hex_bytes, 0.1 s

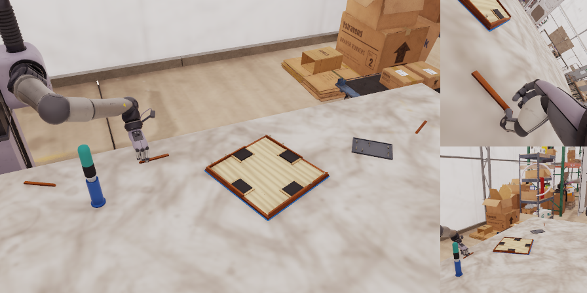R -282 900 1092, -1 100 0, 40 0 -91, 10, tips 15 23 91, 14 56 91, 5 36 62, -8 34 55. Base. Camera 914, 0 61 79, 100 0 0

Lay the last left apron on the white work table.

83B7FB835800800800DEB800800800800800800800800800800800800800800800
